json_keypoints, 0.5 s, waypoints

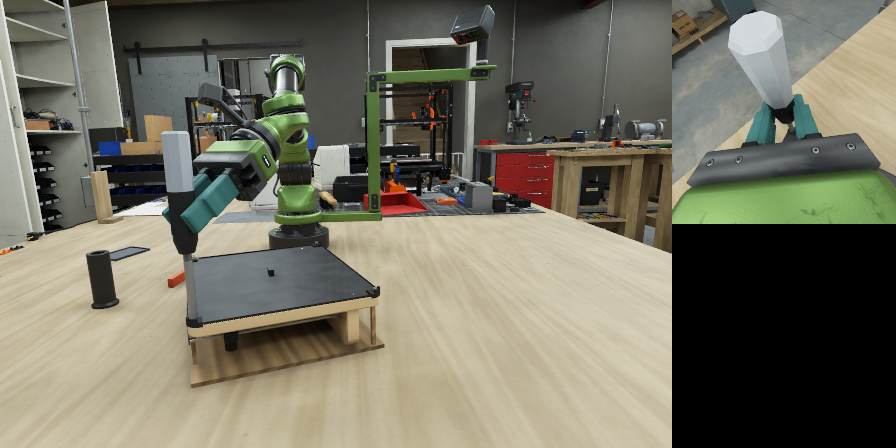R 663 -46 215, 69 -48 -55, -57 -82 0, 28. Camera 1141 149 301, -98 -4 -20, -3 100 -3
{"arm": {"points": [580.1, 10.7, 280.8, 676.3, -26.6, 215.0, 648.8, -66.3, 214.9]}}

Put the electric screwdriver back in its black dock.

{"arm": {"points": [582.3, 10.2, 287.9, 669.1, -38.8, 220.4, 657.4, -55.5, 220.5]}}
